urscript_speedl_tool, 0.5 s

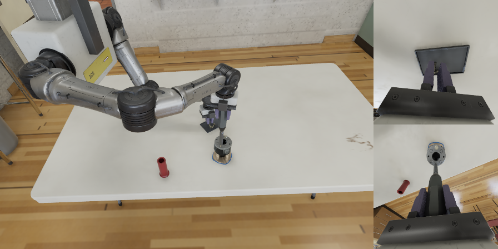R 105 622 651, 0 100 -1, 97 0 -25, 32. L 70 897 897, 0 100 0, 96 0 26, 11. Base. Camera 940, -4 72 69, 100 6 0

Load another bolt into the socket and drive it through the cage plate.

speedl(in_tool([0.002, 0.001, 0.027, 0.00, 0.00, 0.00]), a=5) # right
rq_move(228) # right
speedl(in_tool([0.003, 0.002, 0.017, 0.00, 0.00, 0.00]), a=5) # left
rq_move(211) # left
set_base([0.000, 0.000, 0.000])
